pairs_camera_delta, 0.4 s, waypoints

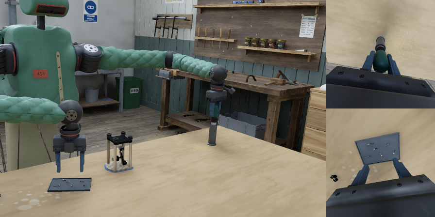R -334 216 1175, -6 97 23, 98 1 20, 68. L 267 25 1694, -6 97 24, -77 11 -63, 34. Camera 1344, 5 -97 -24

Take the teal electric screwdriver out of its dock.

R: position x=+15 y=+3 z=+15 rotation rx=+1.2 ry=-23.6 rz=-7.4 grip=-48 | L: position x=+2 y=-43 z=-11 rotation rx=-0.1 ry=+0.0 rz=+0.0 grip=-10
